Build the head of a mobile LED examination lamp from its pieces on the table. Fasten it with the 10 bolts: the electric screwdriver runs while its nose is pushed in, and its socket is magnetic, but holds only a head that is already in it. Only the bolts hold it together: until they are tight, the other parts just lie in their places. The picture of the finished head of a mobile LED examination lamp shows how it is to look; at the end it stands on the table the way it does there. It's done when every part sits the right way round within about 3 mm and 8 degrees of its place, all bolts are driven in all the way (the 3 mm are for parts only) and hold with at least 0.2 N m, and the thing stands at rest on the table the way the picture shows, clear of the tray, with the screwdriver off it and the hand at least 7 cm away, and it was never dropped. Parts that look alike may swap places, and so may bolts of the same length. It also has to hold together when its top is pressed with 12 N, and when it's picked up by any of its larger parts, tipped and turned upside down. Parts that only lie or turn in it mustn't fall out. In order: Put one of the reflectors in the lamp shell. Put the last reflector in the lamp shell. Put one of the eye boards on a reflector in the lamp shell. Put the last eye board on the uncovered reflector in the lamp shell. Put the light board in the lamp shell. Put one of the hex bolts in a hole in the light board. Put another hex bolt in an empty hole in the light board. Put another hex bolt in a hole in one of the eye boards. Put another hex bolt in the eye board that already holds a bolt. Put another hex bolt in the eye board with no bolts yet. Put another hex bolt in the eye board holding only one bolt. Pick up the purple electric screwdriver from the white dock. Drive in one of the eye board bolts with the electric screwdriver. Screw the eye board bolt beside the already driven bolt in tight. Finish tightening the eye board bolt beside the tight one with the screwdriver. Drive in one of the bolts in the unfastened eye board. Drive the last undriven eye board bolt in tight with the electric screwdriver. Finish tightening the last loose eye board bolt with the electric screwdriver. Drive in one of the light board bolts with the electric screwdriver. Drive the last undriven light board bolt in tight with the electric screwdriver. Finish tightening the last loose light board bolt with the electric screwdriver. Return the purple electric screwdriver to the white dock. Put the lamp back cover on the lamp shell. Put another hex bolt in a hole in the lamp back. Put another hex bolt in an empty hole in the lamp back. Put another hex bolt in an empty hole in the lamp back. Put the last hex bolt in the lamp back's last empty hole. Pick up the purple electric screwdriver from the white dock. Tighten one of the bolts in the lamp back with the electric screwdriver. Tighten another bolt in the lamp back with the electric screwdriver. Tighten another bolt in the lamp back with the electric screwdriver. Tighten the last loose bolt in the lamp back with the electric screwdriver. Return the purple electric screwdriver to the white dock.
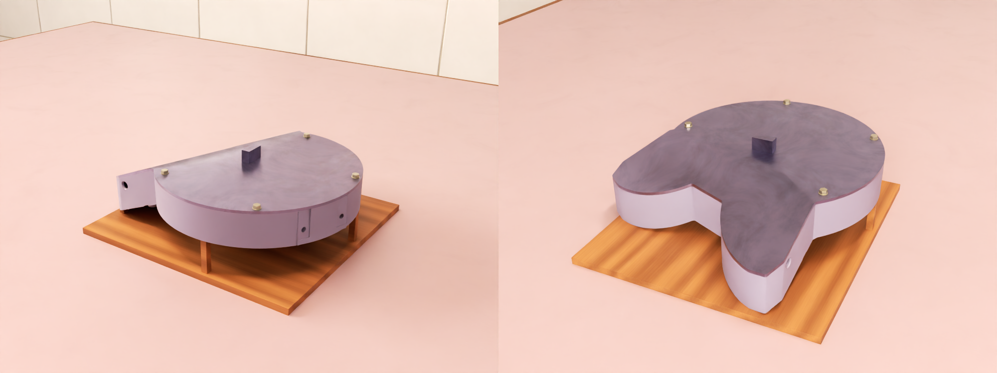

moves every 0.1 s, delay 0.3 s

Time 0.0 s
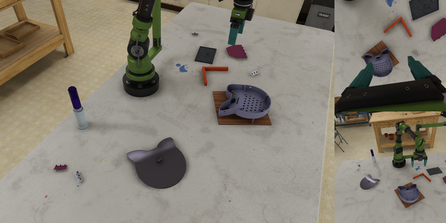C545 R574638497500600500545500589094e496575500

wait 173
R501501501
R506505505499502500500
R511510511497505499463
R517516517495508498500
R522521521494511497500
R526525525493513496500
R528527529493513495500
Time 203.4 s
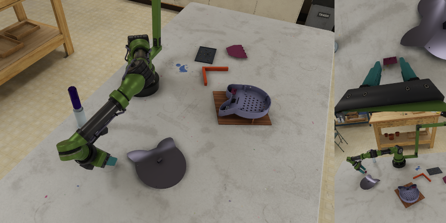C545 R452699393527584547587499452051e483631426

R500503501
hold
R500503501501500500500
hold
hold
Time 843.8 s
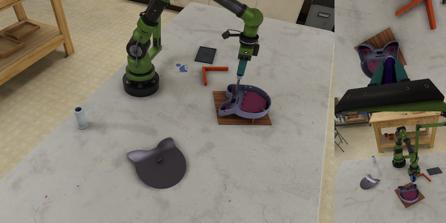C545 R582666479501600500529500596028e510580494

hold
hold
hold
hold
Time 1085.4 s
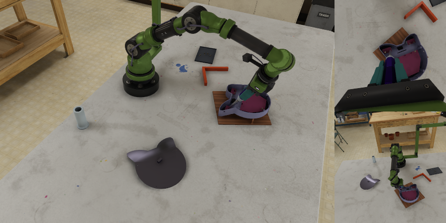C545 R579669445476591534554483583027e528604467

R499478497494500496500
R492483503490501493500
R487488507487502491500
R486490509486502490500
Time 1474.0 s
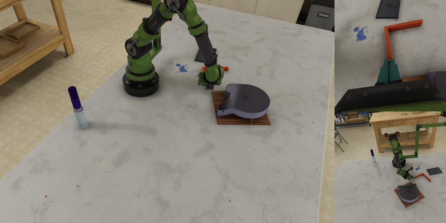C545 R551699500501575566600499500006e513589472

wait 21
R500502500500500500509
hold
hold
hold
hold
hold
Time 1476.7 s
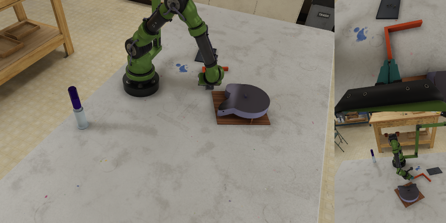C545 R551699500501574567600499500006e513589471

R500500500499500500500
R500499500496500500500
R500499499491500500500
R500499499487500500500
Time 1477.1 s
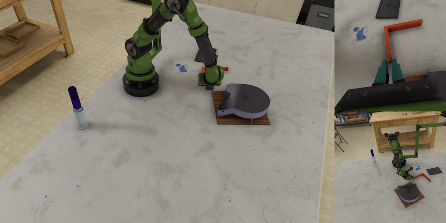C545 R551700500501574567600499500015e514589471

R500499500485500500500
R500499499484500500500
R500498498483500500500
R501498499483500500500
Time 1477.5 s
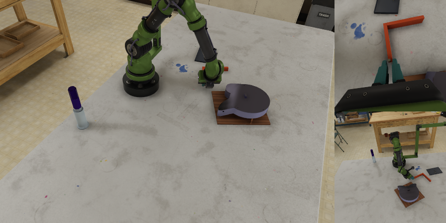C545 R551699500501582557600499500015e512585477

R501499499484500500500
R500499499484500500500
R499498500483500500500
R500497500483500500500
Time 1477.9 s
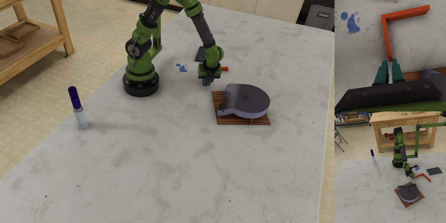C545 R551699500501593538600499500015e508580488

R500498500484501500500
R500499500485501500500
R500499499486500500500
R500499499488500500500
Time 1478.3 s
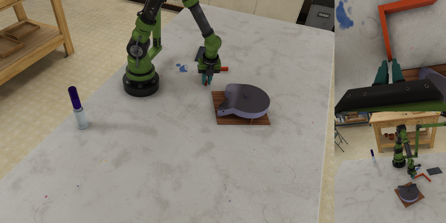C545 R551698500501599510600499501015e505578498

R500499500490501500500
R500499501494500500500
hold
hold
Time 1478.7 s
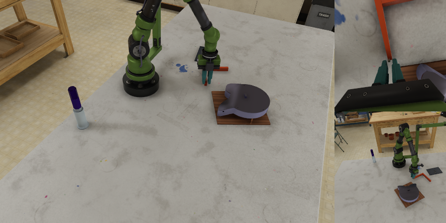C545 R551697499501599490600499500015e504578505

hold
hold
hold
hold
hold
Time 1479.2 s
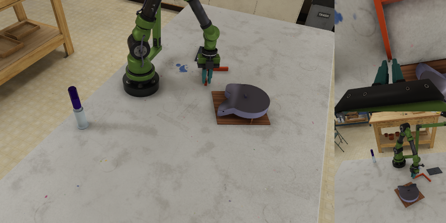C545 R551697500500599484600500500015e504578507

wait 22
R499500499
R499499499
hold
hold
R500500500500500500492
hold
hold
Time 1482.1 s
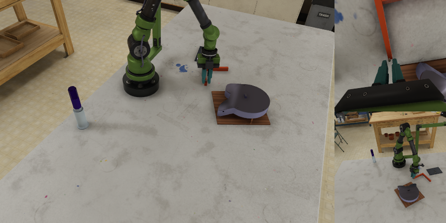C545 R551697499501599484600500500015e504578507

hold
hold
R500500500500500500497
hold
hold
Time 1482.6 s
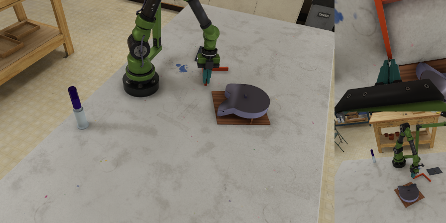C545 R551697499501599484600500500006e504578507

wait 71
R500496499
R500488499
R502479499
R504472499
R510469495500499501500
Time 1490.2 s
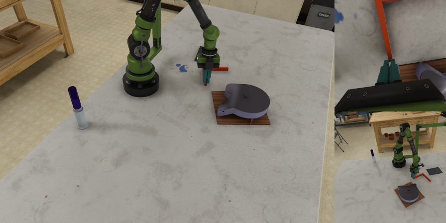C545 R551696499500599484600500500006e503577507

R519470489500498501500
R529475484500497501500
R537481480500496501500
R540485478500496500500
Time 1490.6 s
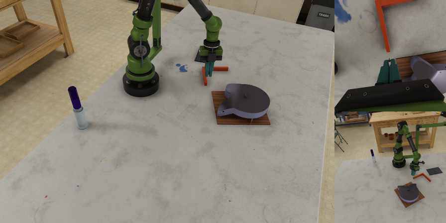C545 R553685498500599485600500501006e496575505

R541486479499496500500
R541486481499496500500
R540486481500496500500
R535493483500496501500
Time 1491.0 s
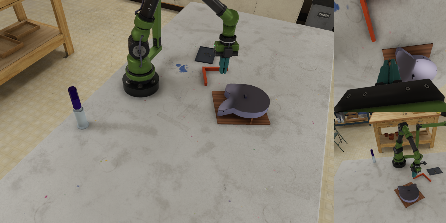C545 R568675490500599485600501506006e503577503

R529505486500496500500
R519516491
R510522496
R504522499
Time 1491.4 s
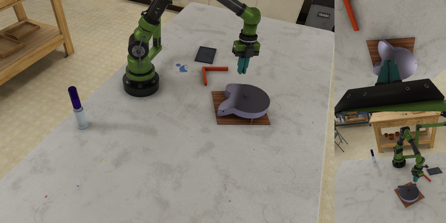C545 R585670481500599484599502512006e515583501

R501519500
R500513500
hold
hold
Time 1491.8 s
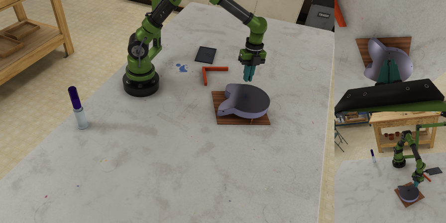C545 R591678479500599484599502514006e522587500

hold
hold
hold
hold
hold
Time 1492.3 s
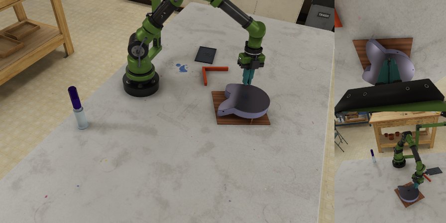C545 R591681479501599484599502514006e523588500

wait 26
R500502500
R500505501500499501500
R499507501
R500506500
R500504500
R500502500
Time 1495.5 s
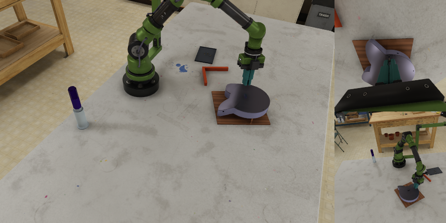C545 R591683479500599484599502515006e523589500

hold
hold
hold
hold
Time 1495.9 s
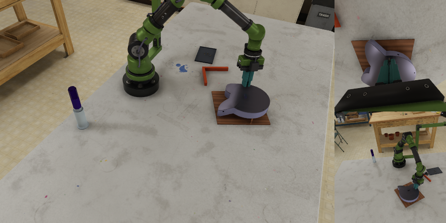C545 R591684479500599484599502515006e524589500

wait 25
R500501500
hold
R500502500
hold
hold
hold
hold
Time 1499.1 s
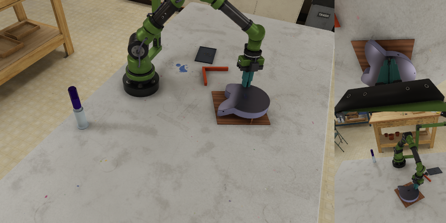C545 R591685479500599484599502515006e524589500

hold
hold
hold
hold
hold
hold
hold
hold
hold
hold
hold
hold
hold
hold
hold
hold
hold
hold
hold
hold
hold
hold
hold
hold
hold
hold
hold
R500501500
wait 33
R501500500
hold
hold
hold
R501500500500500500504
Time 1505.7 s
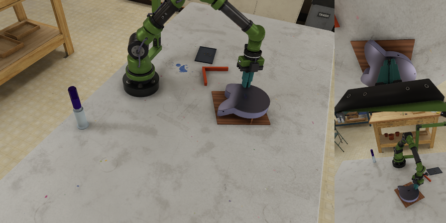C545 R591685479500599484599502515006e525590500

hold
hold
hold
hold
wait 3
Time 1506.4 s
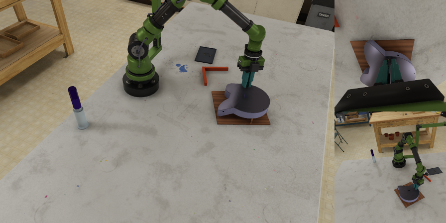C545 R591685479500599484599503515010e525590500

hold
hold
hold
hold
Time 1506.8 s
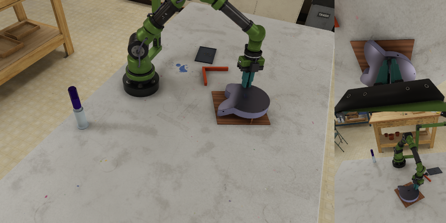C545 R591685479500599484599503515010e525590500

hold
hold
hold
hold
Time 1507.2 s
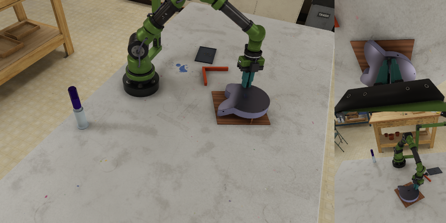C545 R591685479500599484599503515010e525590500

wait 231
R499494500
R499486500500500500504
R499478504
R497472509
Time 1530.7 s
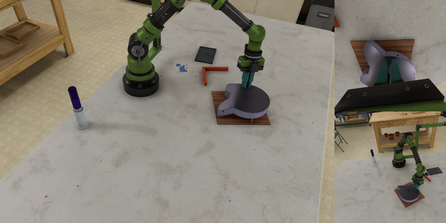C545 R591685479500599484599503515010e525590500

R493476520
R489485533499499500497
R486494543
R486500546
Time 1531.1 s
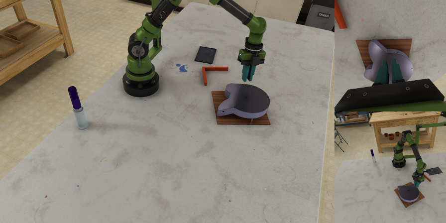C545 R591678480500599484599502515013e521587501

R486502546499499500500
R485502546
R484502546
R485502546500499500500
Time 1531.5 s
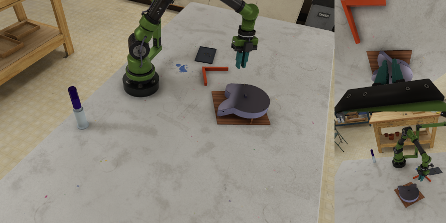C545 R585673498500599483599502516013e514583507

R486502546499499500500
R486502547499499500500
R485503548499499500500e499502511
R483503548499499499500
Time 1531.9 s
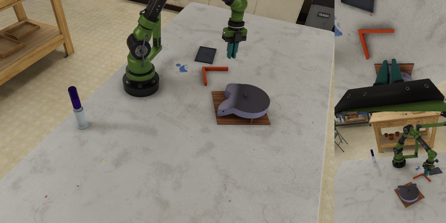C545 R579673518501598482598502517011e511581513

R483503547e504504507
R483503547499499499500e508506506
R483503545e509507508
R482505545499499499500e511509510
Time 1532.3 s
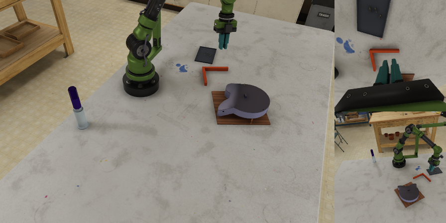C545 R572675539502598480598502519011e510582519

R485512539
R489520530e515514512
R493525519500499499500
R497526509
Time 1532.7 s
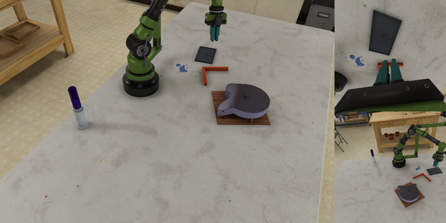C545 R564676560504598478598501520011e514586522

R498523504e510510505
R500519500
R500512500
hold
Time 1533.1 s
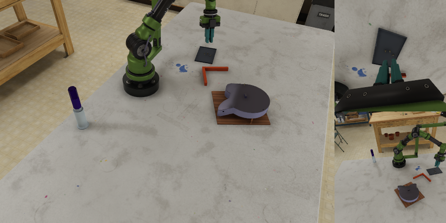C545 R561686569505597478598500521011e519591528

hold
hold
hold
hold
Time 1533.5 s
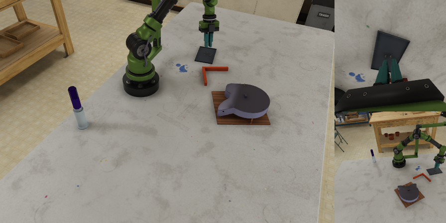C545 R561692569505597478598500521011e521593528

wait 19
R501501499498500500500
R501503498492500498500e504508509
R501504497487500497500e506514515
R501505497484500496500e507517519
R502506497483501496500e507520520
R501508496484500496500e506521520
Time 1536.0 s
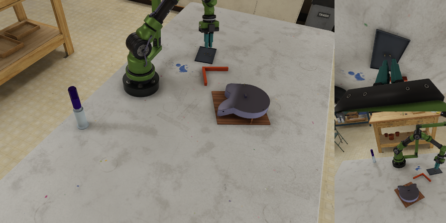C545 R561692569506595470598500521011e522595530

R501510495486500497500e506520517
R501512495491500498500e509517508
R501513496
R502511497e509508497
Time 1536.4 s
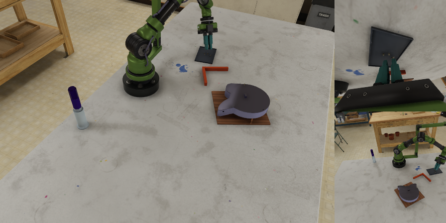C545 R562695567511585448598500520011e525603538

R502507499
R500504499e507505496
R500502499
R500502499
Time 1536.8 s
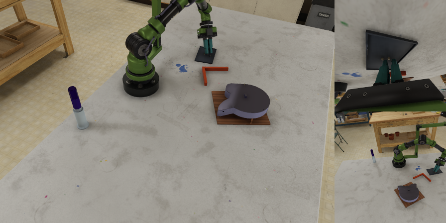C545 R563700566512582444598500520011e529609540

hold
hold
hold
hold
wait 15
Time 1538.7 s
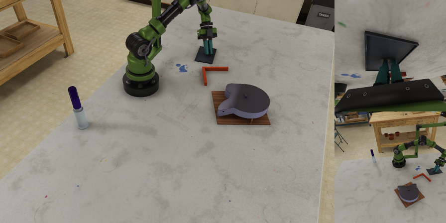C545 R563701565512582444598500520011e530610539

hold
hold
hold
R499502499e504503497
R499503499
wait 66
R500502500
R500501500e503503498
R500500500
Re504503497
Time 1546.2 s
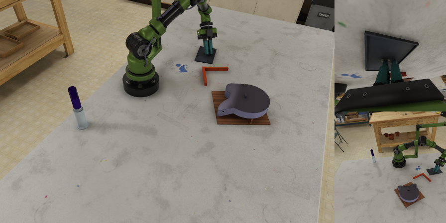C545 R563701565512582444598499520011e531610538

R499500501
R499500502
hold
hold
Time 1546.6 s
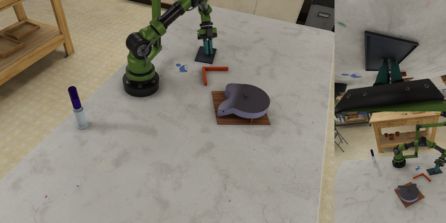C545 R563701565512582444598500520011e533611537

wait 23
R500501501
hold
hold
R500501500500500500496
hold
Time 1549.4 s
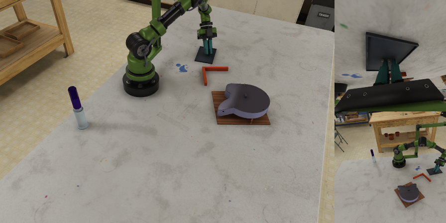C545 R562701566512582444598500520011e533612537

hold
hold
R500501500500500500497
hold
hold
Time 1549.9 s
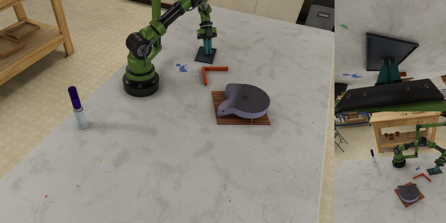C545 R562701566512582444598500520006e533612537

hold
hold
hold
hold
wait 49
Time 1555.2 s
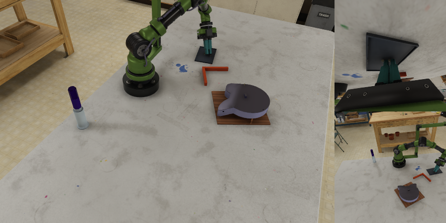C545 R562701566512582444598500520006e533612537

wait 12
R500495500
R501486499
R502476498503500501500
R502470497506500503500e497480480
R504473494510500505500
R505481491514500506500
R506488489516499506500
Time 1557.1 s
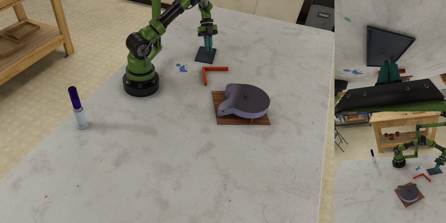C545 R563695566511583445598500520006e531608535

R507493487517499507500
R508496485517499506500
R509497485517498505500
R512496481517497505500
